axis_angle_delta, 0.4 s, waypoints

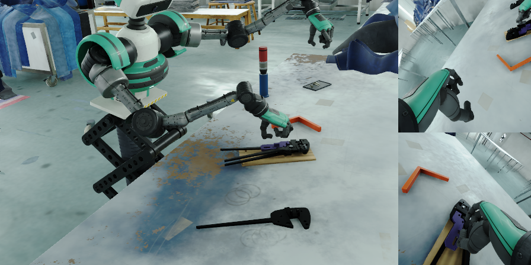R 649 -37 57, -7 10 -99, 83 56 0, 12, tips 17 28 106, 18 66 108, 6 43 74, -10 40 66, -22 39 59. L 636 450 241, -1 2 -100, -89 46 2, 27, tips 16 -18 107, 16 -76 107, 6 -44 74, -10 -40 66, -21 -39 60. Base. Camera 1151 -1239 720, -51 75 -43, 85 52 -9

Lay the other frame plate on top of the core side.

right position: 0.0 -0.1 1.0; rotation: 0.13 0.98 0.17 0.2; gripper: 1.3; thumb: 0.0 0.0 0.0; index: 0.0 0.0 0.0; middle: 0.0 0.0 0.0; ring: 0.0 0.0 -0.1; little: 0.0 0.0 0.0
left position: 0.0 0.0 0.0; rotation: -0.82 0.22 -0.53 0.1; gripper: 2.7; thumb: 0.0 0.0 0.0; index: 0.0 -0.1 0.0; middle: 0.0 0.0 -0.1; ring: 0.0 0.0 0.0; little: 0.0 0.0 0.0
